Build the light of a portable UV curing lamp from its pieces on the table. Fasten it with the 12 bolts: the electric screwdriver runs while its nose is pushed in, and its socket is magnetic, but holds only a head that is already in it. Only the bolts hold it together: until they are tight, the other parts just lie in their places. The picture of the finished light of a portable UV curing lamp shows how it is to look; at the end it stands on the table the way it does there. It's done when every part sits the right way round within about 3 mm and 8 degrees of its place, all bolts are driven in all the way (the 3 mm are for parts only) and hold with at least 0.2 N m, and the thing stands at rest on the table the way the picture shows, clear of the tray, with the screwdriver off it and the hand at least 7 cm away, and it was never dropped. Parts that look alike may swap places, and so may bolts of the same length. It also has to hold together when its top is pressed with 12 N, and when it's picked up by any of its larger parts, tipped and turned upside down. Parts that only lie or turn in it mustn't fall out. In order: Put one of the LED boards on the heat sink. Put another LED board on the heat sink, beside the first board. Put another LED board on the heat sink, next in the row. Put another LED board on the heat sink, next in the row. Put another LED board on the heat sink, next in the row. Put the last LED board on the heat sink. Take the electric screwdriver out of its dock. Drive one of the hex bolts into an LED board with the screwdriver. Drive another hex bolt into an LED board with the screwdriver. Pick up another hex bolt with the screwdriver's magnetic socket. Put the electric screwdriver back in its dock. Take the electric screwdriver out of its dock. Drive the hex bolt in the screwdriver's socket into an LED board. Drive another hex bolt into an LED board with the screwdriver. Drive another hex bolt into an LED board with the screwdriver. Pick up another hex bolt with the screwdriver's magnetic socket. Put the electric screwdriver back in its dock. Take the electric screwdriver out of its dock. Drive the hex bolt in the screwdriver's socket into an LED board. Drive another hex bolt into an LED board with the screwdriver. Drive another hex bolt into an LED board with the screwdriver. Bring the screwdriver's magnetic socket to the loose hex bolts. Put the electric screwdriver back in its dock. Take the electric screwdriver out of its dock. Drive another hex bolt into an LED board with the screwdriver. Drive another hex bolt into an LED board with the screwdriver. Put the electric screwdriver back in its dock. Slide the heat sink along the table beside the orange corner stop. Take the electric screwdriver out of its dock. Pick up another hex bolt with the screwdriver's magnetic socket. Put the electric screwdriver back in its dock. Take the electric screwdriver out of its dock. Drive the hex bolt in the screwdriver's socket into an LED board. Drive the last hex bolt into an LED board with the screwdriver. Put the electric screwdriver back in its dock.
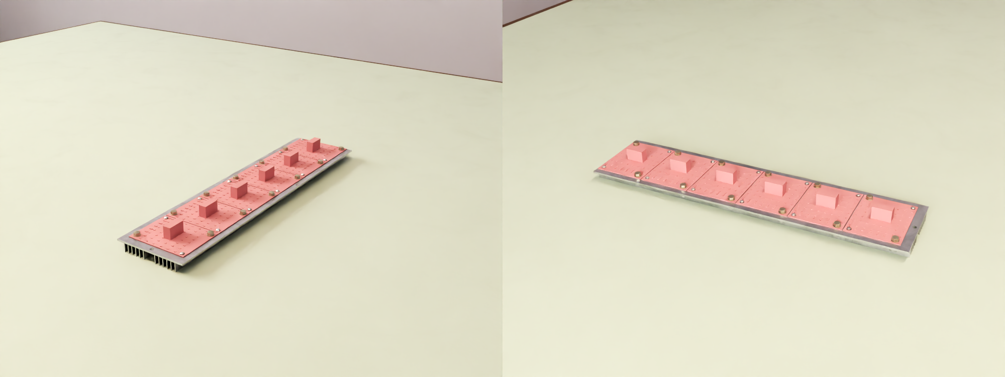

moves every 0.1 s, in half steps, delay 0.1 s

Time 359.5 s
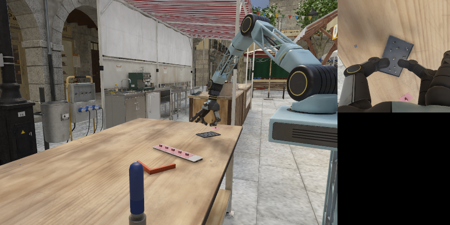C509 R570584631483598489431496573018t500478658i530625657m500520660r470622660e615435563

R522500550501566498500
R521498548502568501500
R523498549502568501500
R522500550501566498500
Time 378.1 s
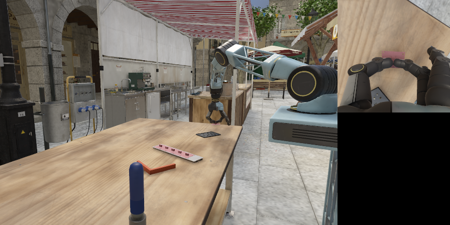C509 R594590683509598519600492497000t500486659i530595676m500509660r470595676e582468568

R475480419500492500500
R471490406500488500500
R467492401498486499500
R464494402497486501500
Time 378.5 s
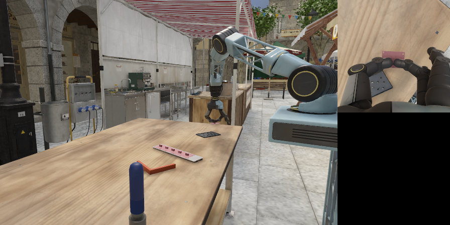C509 R588586666507598521600492503000t500486659i530595676m500509660r470595676e577452558

R461500403497486501500
R464502402500488500500
R463504399500488500500
R465502400497486501500
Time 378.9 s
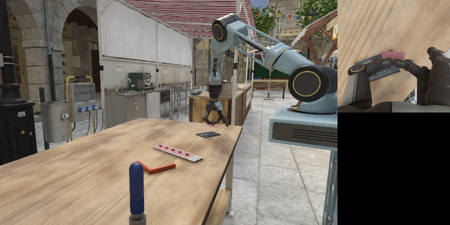C509 R580585645504598521599493514000t500486659i530595676m500509660r470595676e573439546

R467502401497486501500
R467500404497486501500
R464498402497486501500
R464498405499486502500
